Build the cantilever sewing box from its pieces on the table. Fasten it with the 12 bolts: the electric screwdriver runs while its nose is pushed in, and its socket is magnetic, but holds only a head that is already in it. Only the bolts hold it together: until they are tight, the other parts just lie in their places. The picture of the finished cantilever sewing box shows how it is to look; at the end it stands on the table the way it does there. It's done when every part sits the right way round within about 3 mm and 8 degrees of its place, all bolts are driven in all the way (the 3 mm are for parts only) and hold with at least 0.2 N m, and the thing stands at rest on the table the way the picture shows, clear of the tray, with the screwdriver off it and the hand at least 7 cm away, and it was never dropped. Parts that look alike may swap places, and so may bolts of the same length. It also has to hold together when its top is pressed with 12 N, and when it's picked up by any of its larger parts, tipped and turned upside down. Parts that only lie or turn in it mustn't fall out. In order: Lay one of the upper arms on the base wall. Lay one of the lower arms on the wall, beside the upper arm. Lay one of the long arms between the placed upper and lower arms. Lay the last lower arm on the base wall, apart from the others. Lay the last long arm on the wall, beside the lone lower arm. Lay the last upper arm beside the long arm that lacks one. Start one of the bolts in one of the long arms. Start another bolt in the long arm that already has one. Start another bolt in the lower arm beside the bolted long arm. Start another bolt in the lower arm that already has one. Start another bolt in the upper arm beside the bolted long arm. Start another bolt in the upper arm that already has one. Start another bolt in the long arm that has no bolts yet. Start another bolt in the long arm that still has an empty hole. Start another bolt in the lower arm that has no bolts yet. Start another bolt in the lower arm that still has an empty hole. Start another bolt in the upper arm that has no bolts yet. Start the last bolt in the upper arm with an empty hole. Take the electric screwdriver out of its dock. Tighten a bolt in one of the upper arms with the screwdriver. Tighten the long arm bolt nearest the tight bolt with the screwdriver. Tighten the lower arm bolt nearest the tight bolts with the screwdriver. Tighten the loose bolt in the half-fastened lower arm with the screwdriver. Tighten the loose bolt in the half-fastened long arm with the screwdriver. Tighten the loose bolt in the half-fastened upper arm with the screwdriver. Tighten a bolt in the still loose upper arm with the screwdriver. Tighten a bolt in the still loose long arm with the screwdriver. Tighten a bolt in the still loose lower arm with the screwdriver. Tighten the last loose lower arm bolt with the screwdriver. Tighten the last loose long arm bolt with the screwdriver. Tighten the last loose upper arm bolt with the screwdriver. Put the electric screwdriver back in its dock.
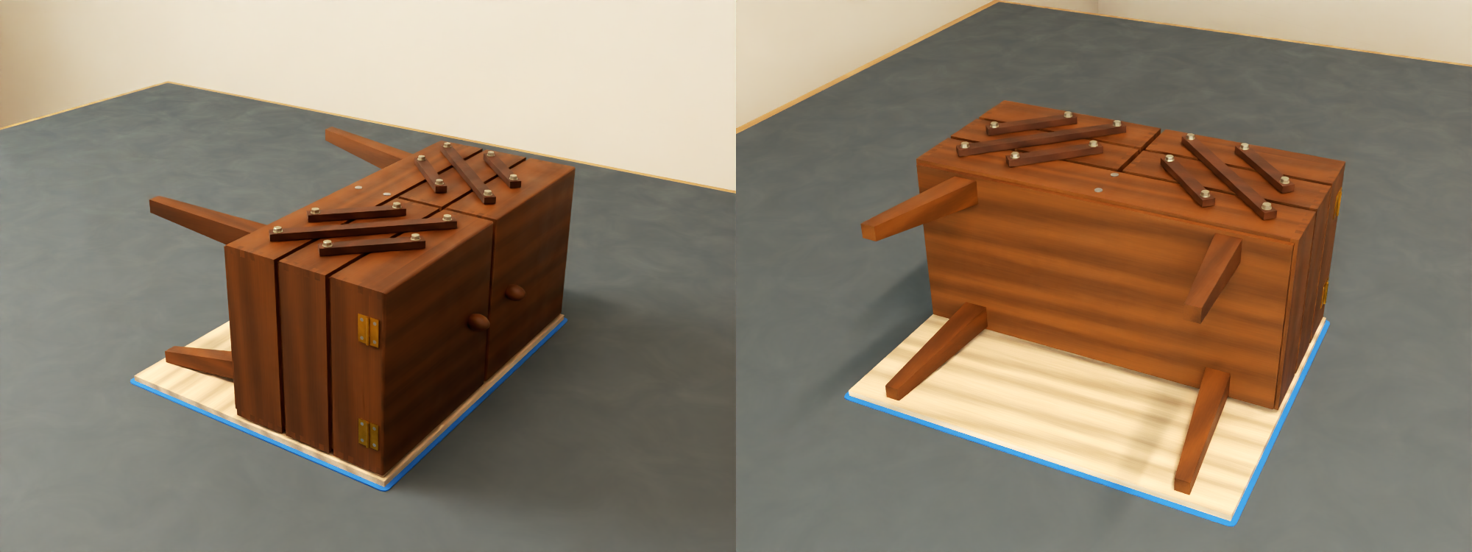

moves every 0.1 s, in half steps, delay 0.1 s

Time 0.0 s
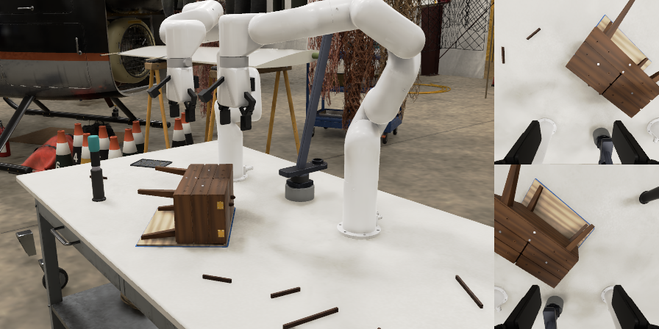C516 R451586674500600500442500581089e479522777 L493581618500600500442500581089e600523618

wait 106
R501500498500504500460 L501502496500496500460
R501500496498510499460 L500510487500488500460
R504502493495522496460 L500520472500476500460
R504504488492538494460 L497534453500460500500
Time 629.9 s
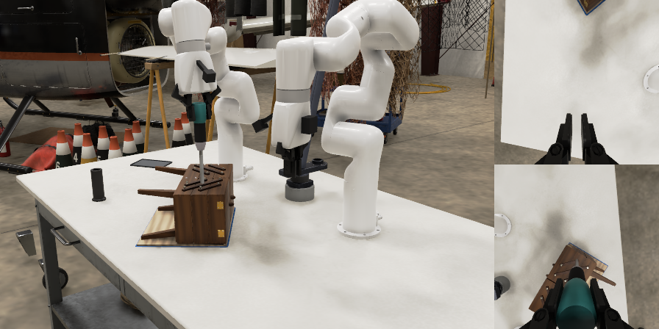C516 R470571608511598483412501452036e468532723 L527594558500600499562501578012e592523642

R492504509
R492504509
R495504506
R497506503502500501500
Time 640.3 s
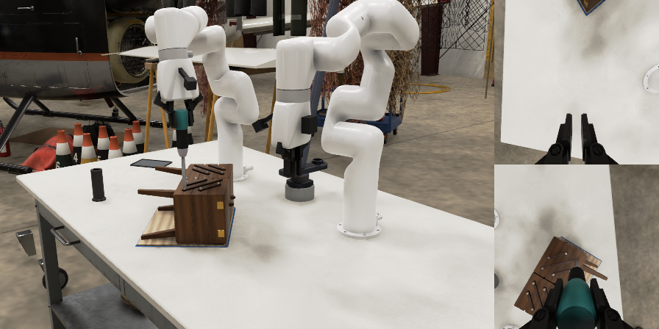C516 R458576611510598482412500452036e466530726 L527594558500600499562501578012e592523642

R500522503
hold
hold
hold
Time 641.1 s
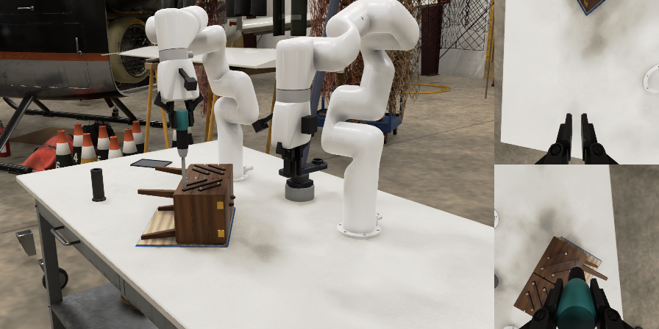C516 R458576611510598482412500452036e467530727 L527594558500600499562501578012e592523642

hold
R500520503
hold
hold
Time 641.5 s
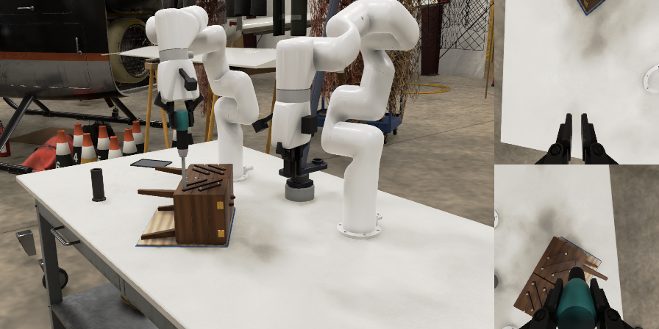C516 R458576611510598482412500452036e467530727 L527594558500600499562501578012e592523642

hold
R500520503
hold
R500520503
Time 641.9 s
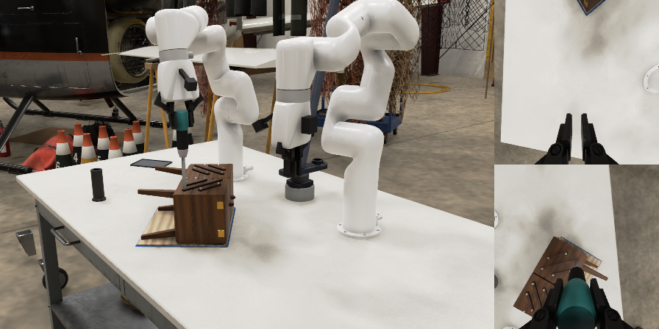C516 R458577611510598482412500452036e467530727 L527594558500600499562501578012e592523642

hold
hold
hold
hold
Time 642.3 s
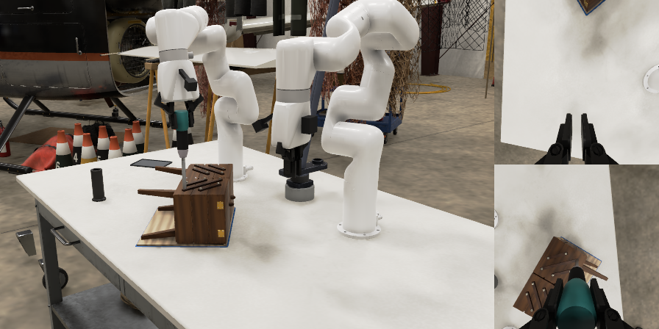C516 R458577611510598482412500452036e467530727 L527594558500600499562501578012e592523642

hold
R499520502
hold
R500520503
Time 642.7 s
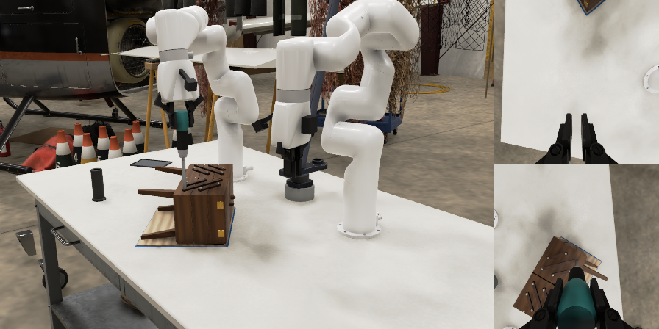C516 R458577611510598482412500452036e467530727 L527594558500600499562501578012e592523642

hold
hold
hold
hold
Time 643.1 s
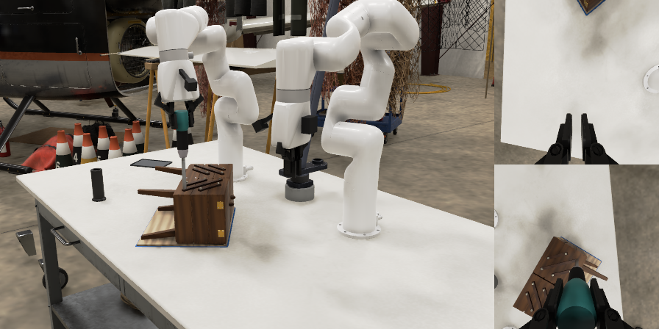C516 R458577611509598482412500452036e467530727 L527594558500600499562501578012e592523642

hold
hold
hold
hold
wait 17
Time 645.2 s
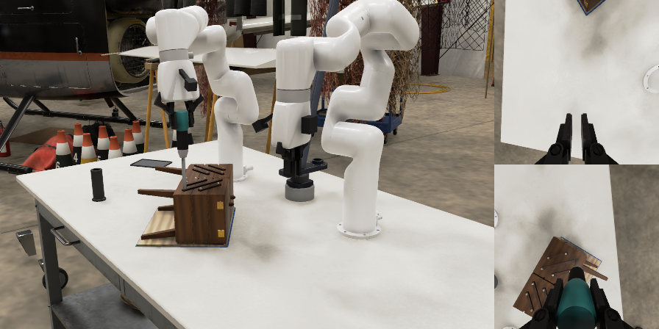C516 R458577611509598482412500452036e467530727 L527594558500600499562501578012e592523642

hold
hold
hold
hold
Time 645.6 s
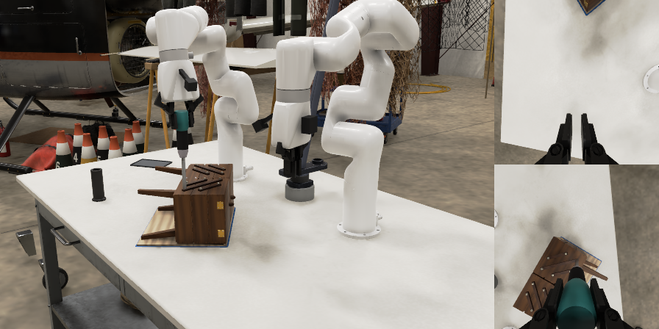C516 R458577611509598482412500452036e467530727 L527594558500600499562501578012e592523642

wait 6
R499514504
R499508504
R499494504
R500484503
R501478506
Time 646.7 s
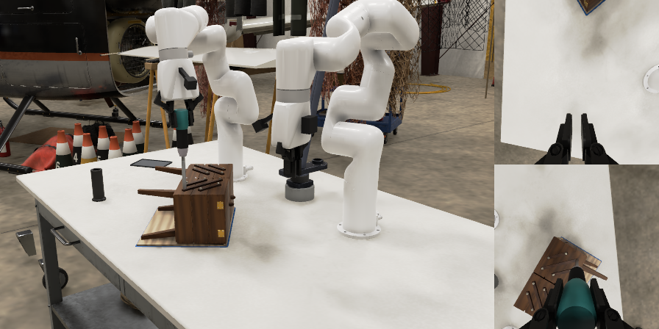C516 R458576611510598482412500452036e467530727 L527594558500600499562501578012e592523642

R501468511
R502476520
R502490533
R503494534
